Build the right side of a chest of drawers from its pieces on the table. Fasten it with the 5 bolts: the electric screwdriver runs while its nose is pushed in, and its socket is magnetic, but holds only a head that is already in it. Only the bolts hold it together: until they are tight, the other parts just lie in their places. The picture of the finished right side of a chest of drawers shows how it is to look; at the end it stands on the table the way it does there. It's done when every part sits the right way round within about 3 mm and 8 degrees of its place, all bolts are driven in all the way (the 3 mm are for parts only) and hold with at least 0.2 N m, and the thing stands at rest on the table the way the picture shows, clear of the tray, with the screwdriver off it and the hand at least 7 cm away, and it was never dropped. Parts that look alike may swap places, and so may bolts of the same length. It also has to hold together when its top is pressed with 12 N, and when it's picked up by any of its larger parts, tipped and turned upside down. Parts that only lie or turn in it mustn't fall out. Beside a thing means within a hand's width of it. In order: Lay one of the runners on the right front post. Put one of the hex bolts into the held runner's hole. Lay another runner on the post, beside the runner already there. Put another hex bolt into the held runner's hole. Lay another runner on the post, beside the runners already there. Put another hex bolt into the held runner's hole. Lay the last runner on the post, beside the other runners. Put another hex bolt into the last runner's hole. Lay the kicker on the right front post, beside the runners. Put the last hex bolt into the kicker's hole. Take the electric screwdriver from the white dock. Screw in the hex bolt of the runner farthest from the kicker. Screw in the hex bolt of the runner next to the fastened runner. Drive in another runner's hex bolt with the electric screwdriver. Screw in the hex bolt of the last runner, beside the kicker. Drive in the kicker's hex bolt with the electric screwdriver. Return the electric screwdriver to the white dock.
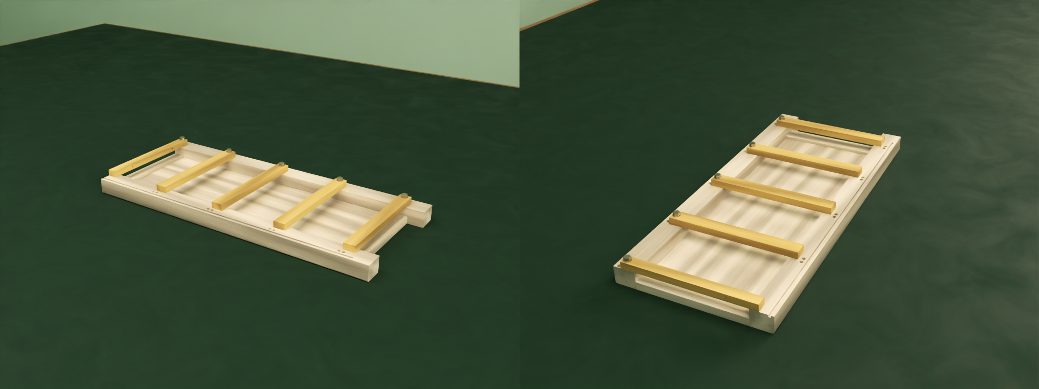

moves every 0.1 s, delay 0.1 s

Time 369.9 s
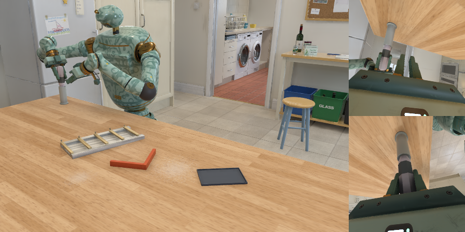C520 R345595669539585464569500573033e293575749 L363592638423556531462499407013e467597614

R501489500
R501484500
R501478500
R500472500
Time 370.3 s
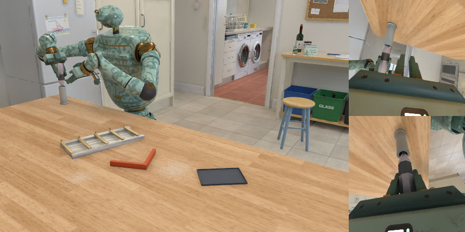C520 R345590668539585464569499573033e293573747 L363592638423556531462499407013e467597614

R499467501
R499465501
R500464500
R501467500
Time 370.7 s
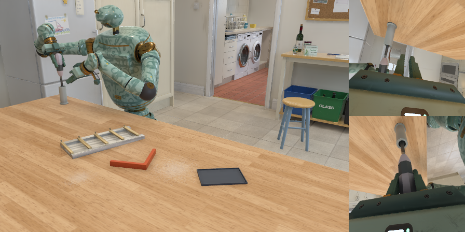C520 R344576669539585464569499573033e292564745 L363592638423556531462499407013e467597614

R502473500
R501480500
R500487501
R500493501
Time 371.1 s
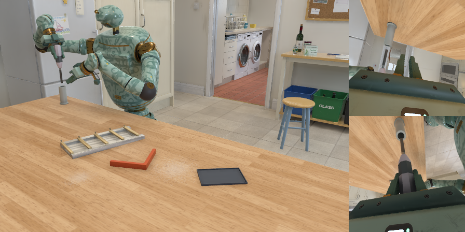C520 R345565668539585464569499573033e293557742 L363592638423556531462499407013e467597614

hold
R501498501
hold
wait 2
B501502500
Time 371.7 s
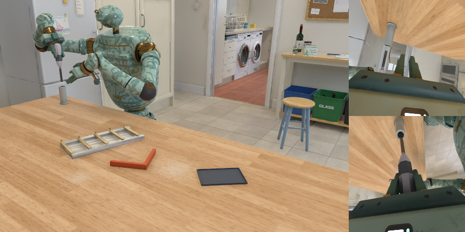C520 R345564668539585464569499573033e293556742 L363592638423556531462499407013e467597614

B503506500
B505513500
B508521501
B511527501
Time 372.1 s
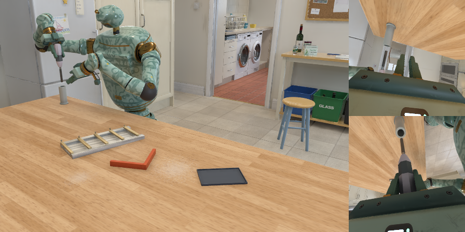C520 R346565666539585464569499573033e295556739 L365592636423556531462499407013e469597611

B513533501
B515538501
B518543501
B519547502
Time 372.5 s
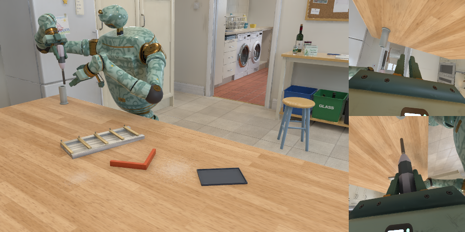C520 R355565652539585464568499573033e303556725 L373592622423556531463499407013e478597598

B520549502
B521551502
B521552502
B520551501
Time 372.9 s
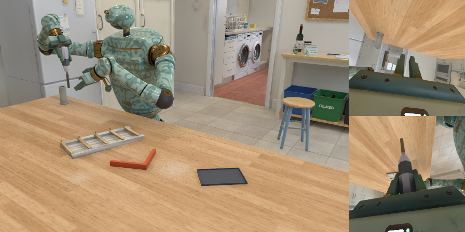C520 R367564631539585464568499573033e315556704 L386592602423556530463499407013e491597578

B520550501
B520549502
B518546502
B516541501
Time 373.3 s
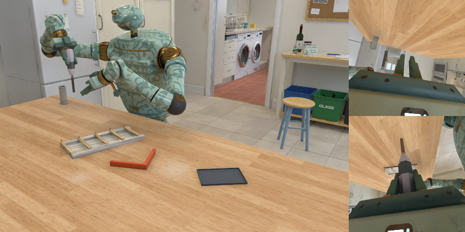C520 R380564610540585464568499574033e328556683 L399592581423556530464499407013e504597557

B515536501
B513530501
B510524501
B507518501
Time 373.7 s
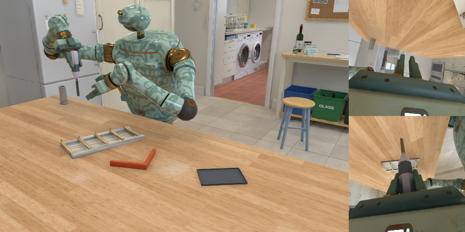C520 R390565595540585465567499574033e337556668 L409592565423556530464499407013e514597543

R500498502 B504510500
hold
hold
hold
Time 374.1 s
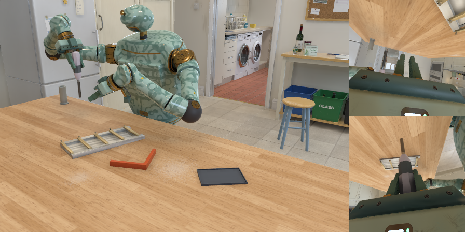C520 R393565590540585465567499574033e340556663 L412592560423556530464499407013e517597538

hold
hold
hold
hold
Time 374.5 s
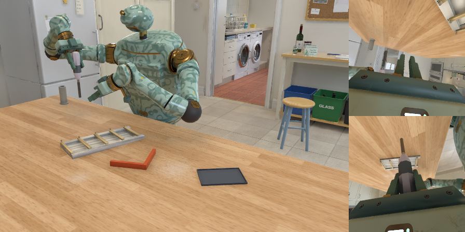C520 R393565590540585465567499574033e340556663 L412592561423556529464499407013e517597538

hold
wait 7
R503499499500501500500 L503501500
R507500497500503500500 L507502500500500499503
R514500493500505501500 L512503499499500498500
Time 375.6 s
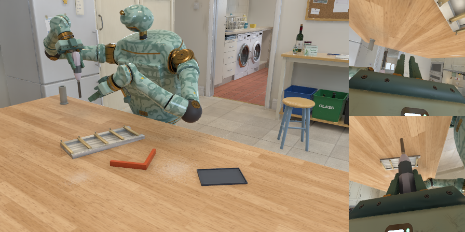C520 R393565590539585464568499573033e340556662 L413593561423556530464500407015e517597538

R520501490501507501500 L516505498499500498494
R527503486501510501500 L521507497499500497500
R533504483501513500500 L524509497499501496500
R535505481501515500500 L528511497498501496500
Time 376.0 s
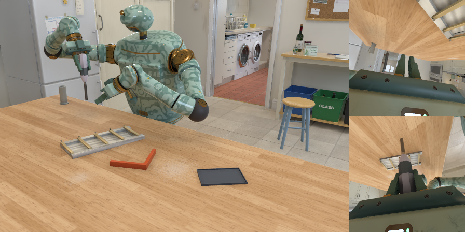C520 R403567584533586461577499563033e342553655 L420596559425560528464499407010e524596538

R536507480500515501500 L531513496498500495497
R538508480500515501500 L533514495499500495500
R538509481500516500500e524486464 L533515494499501495500
R537510482499516500500 L533517494498501494500
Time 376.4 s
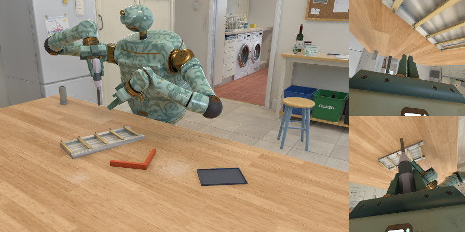C520 R420571575522587455590499543033e349546640 L434602557430566528464500407004e538593540

R536512482498515500500 L531518494498501494495
R537513481498514499500 L528519494499501495500
R536513482499514499500 L525519495499500496500e524495511
R531514484499513500500 L521518497498500497500
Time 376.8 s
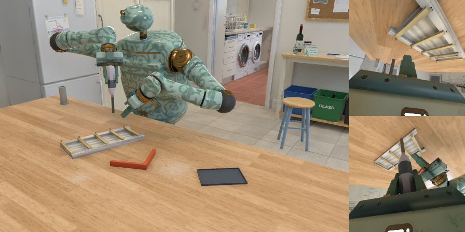C520 R436577566511586450598500522033e362540625 L447610554435571527462501407000e551589545

R525515487498510500500 L517517499499500497500
R517513491498507499500 L512514500
R511511493499505499500 L508511500499500499500
R506507496500503500500 L504507500
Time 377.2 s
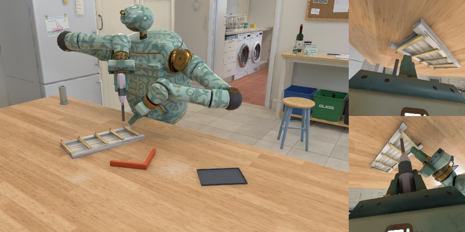C520 R446584560504585447600499508033e375538616 L454617553438574526463501407000e559587549

R503504499 L502505501
R501501500
L500500501
hold
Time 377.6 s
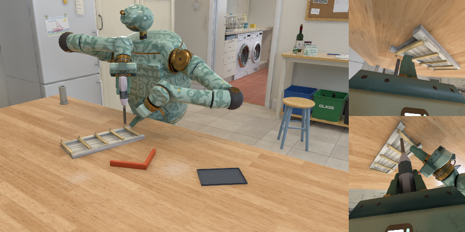C520 R447586559503585448600500506033e377538614 L455619553438574525463500407000e560587550

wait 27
R500499502 L500501501
R499500503 L500504501
R499501505 L499506502500500499500
R500501506 L498508503
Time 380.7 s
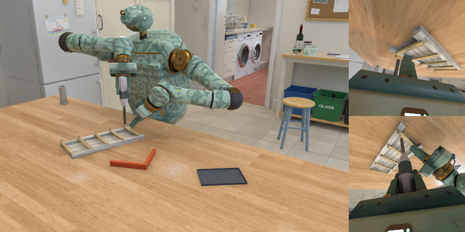C520 R447586560503585448600500506033e377539614 L455620554438574525463500407000e560588550

R500501507501500500500 L499508502
R499501507 L499506501
R499501506 L499504501
R500500505 L500503501
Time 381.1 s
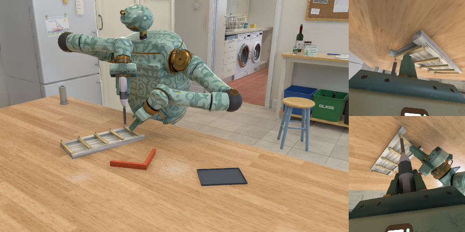C520 R446587562503586448600500506033e376538615 L454624554439575525463501407000e559590550

R500500504
R500501502
R500502500
R501502500
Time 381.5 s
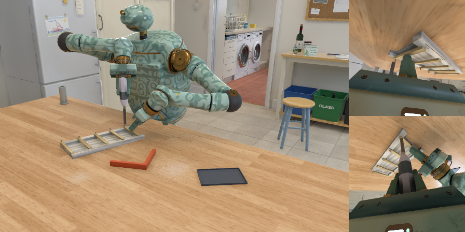C520 R446588563503586448600500506033e375539615 L454624554438575525463501407000e559590550

hold
R500500501
hold
hold
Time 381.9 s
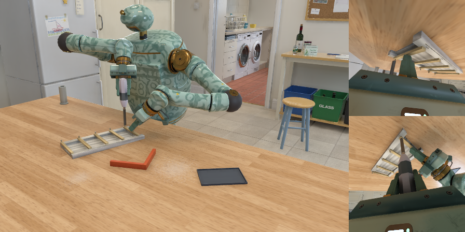C520 R446589563503585448600500506033e375539615 L454624554438574525463500407000e559590550

hold
hold
hold
hold
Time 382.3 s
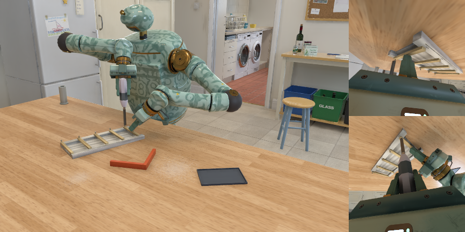C520 R446589563504585448600500506033e375539615 L454624554438574525463500407000e559590550

hold
hold
hold
hold
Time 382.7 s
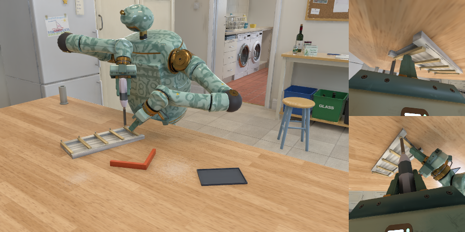C520 R446589563504585448600499506033e375539615 L454624554438574525463501407000e559590550

hold
hold
hold
R499500501
R498500502
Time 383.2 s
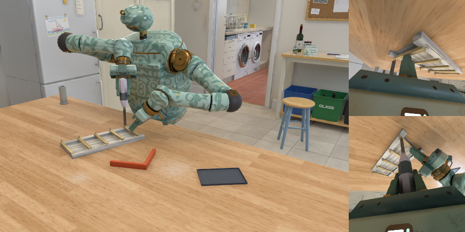C520 R446589563504585448600499506033e375539615 L454624554438574525463500407000e559590550

R497499501
R497500499
R498500497
R499500497
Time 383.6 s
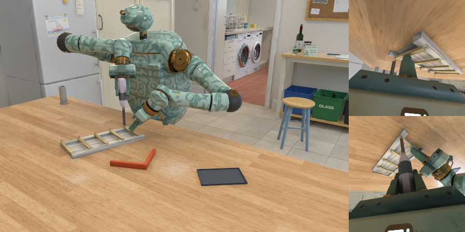C520 R445589564504586448600499506033e374539615 L454624554438575525463501407000e559590550

R501500498
R502500498
R503500499
R503500500
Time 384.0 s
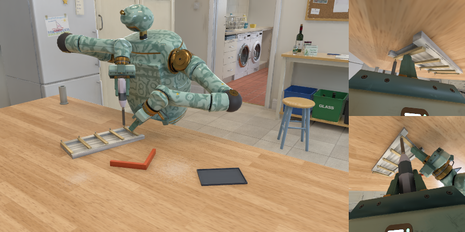C520 R445589563503586449600500506033e375539615 L454624554438575525463500407000e559590550

R503500502
R502499503
R500499503500500499500e498504500
R499499503
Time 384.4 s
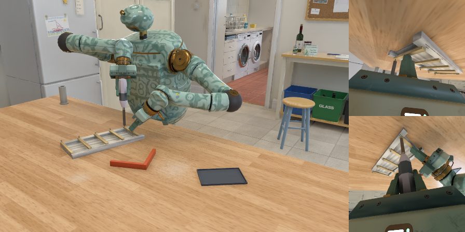C520 R446589563503585448600501506033e376539615 L454624554438575525463501407000e559590550

R498499502
R498499501
R498499499
R499499498
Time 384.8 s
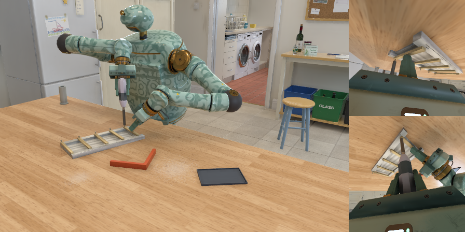C520 R445589563504585448600499506033e374540615 L454624554438575525463501407000e559590550

R501499499
R502499499
R502498500
R501498501
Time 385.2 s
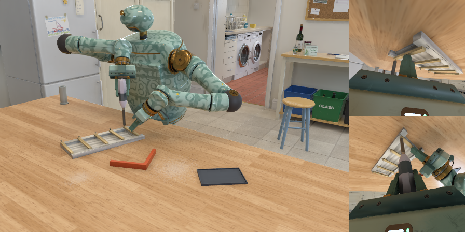C520 R445589563503586449600500506033e375540615 L454624554438575525463501407000e559590550

R501498502
R500499503
hold
R499499501
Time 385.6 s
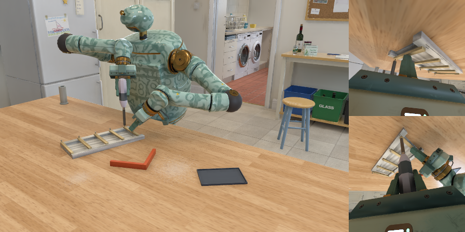C520 R446589563503586448600500506033e375540615 L454624554438575525463501407000e559590550

hold
R499498500
R500498500
R501499501
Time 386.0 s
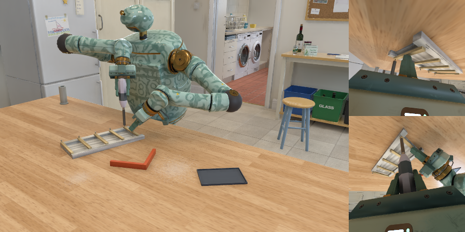C520 R445589563504586448600499506033e375540615 L454624554438575525463501407000e559590550

hold
hold
hold
hold
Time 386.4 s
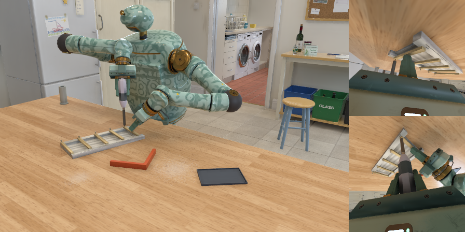C520 R445589563503586448600500506033e375540615 L454624554438575525463501407000e559590550

hold
hold
hold
hold
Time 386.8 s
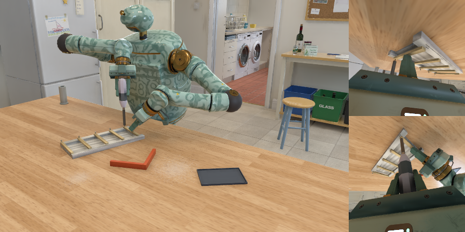C520 R445589563503586448600500506033e375540615 L454624554438575525463501407000e559590550

hold
hold
hold
hold
hold
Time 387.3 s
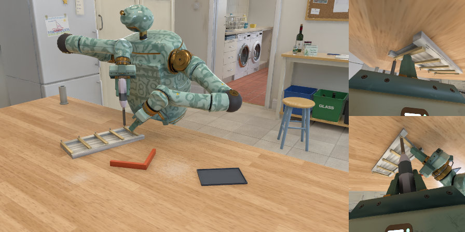C520 R445589563503586448600500506033e375540615 L454624554438575525463501407000e559590550

hold
hold
hold
hold
hold
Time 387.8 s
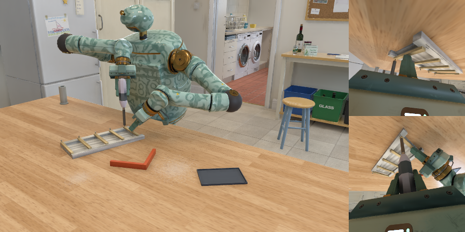C520 R445589563503586448600500506033e375540615 L454624554438575525463501407000e559590550

hold
hold
hold
hold
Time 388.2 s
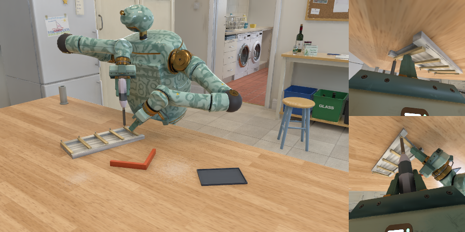C520 R445589563503586448600499506033e375540615 L454624554438575525463501407000e559590550

R500501501
R500503501
R500504501
R500504500
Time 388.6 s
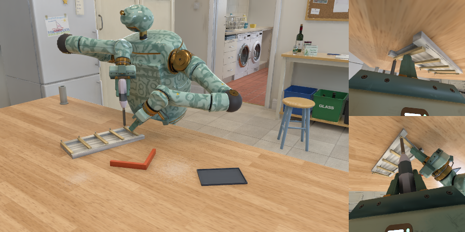C520 R445590563504585448600499506033e375540615 L454624554438575525463501407000e559590550

R500503500
hold
R500503500
hold
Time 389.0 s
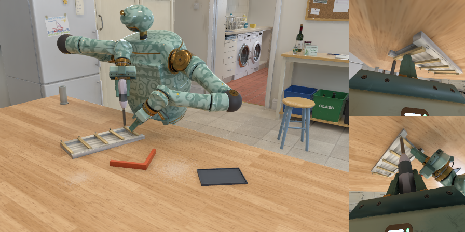C520 R445590563504585448600499506033e375541615 L454624554438575525463501407000e559590550

R500503500
R500504500
hold
hold
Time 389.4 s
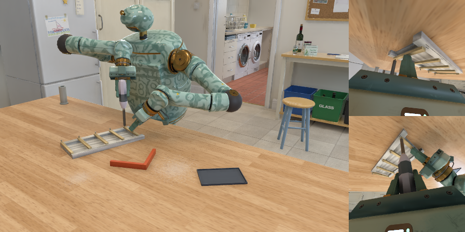C520 R445591563504585448600499506033e375541615 L454624554438575525463500407000e559590550

hold
hold
R500503500
hold
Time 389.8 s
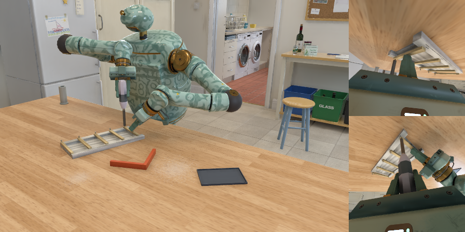C520 R445591563504585448600499506033e375541615 L454624554438575525463501407000e559590550

hold
R501504500
R500504501
hold
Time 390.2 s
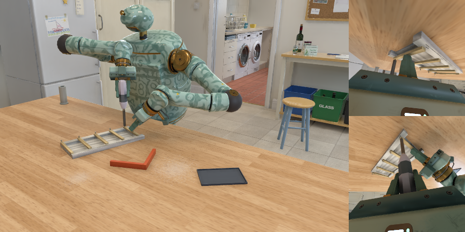C520 R446591563503585448600500506033e375541614 L454624554438575525463501407000e559590550

hold
R499503500
hold
R500504499
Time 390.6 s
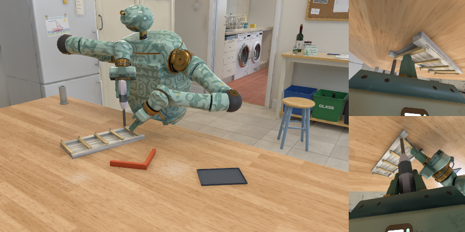C520 R445591563504585448600499506033e374541615 L454624554438575525463501407000e559590550

hold
hold
R500503500
hold
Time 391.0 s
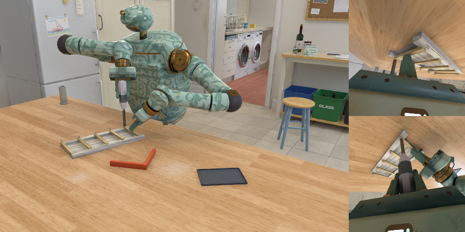C520 R445591563504586448600499506033e375541614 L454624554438575525463501407000e559590550

hold
R500504500
hold
hold
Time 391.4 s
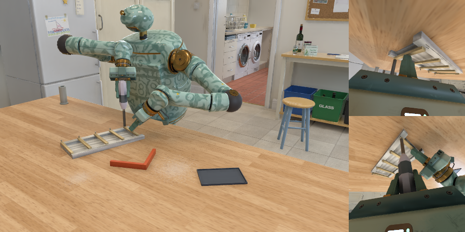C520 R445591563504586448600499506033e375542614 L454624554438575525463501407000e559590550

hold
hold
hold
R500504500
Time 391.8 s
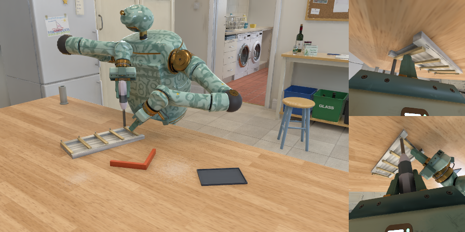C520 R446592563504586448600499506033e375542614 L454624554438575525463501407000e559590550

hold
hold
hold
hold
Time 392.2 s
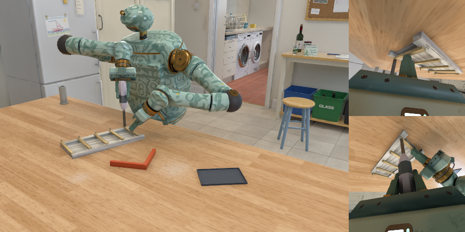C520 R446592563504585448600500507033e375542614 L454624554438575525463501407000e559590550

hold
hold
Re515445513
hold
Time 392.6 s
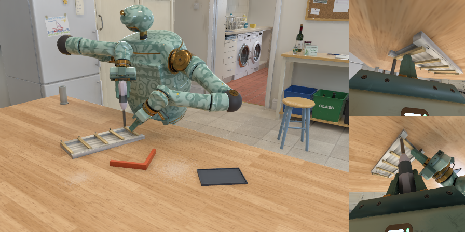C520 R446592563504585448600499506033e375542614 L454624554438575525463501407000e559590550

hold
hold
L499501498500500500500
hold
